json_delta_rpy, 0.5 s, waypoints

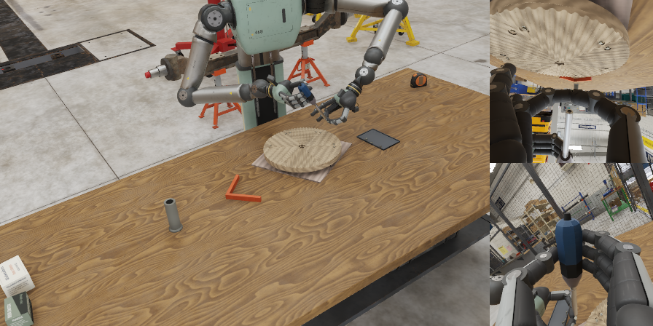R 564 -16 1038, 86 49 15, 50 -71 -49, 25, tips 0 -23 145, 23 20 147, 0 19 146, -23 19 146. L 543 85 879, 20 -76 -62, 97 26 0, 0, tips 0 8 129, 23 -78 145, 0 -6 131, -23 -78 145. Base. Camera 2112 -591 1801, -83 17 -53, 27 96 -11

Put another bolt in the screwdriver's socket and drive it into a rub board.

{"right": {"position": {"x": -0.2, "y": 0.1, "z": 0.7}, "rotation": {"roll": -0.3, "pitch": 0.0, "yaw": 0.3}, "grip": 0.08, "thumb": {"thumb_x": 0.0, "thumb_y": 31.2, "thumb_z": -14.1}, "index": {"index_x": 0.0, "index_y": -16.2, "index_z": -5.3}, "middle": {"middle_x": 0.0, "middle_y": -19.0, "middle_z": -7.4}, "ring": {"ring_x": 0.0, "ring_y": -19.0, "ring_z": -7.3}}, "left": {"position": {"x": 1.7, "y": -10.2, "z": 17.6}, "rotation": {"roll": 0.2, "pitch": 0.1, "yaw": -0.1}, "thumb": {"thumb_x": 0.0, "thumb_y": -5.9, "thumb_z": -5.0}, "index": {"index_x": 0.0, "index_y": 0.4, "index_z": 0.2}, "middle": {"middle_x": 0.0, "middle_y": 5.0, "middle_z": -2.0}, "ring": {"ring_x": 0.0, "ring_y": 0.1, "ring_z": 0.1}}, "base": {"forward": 0.1, "left": -0.1, "turn_left": 0.0}}
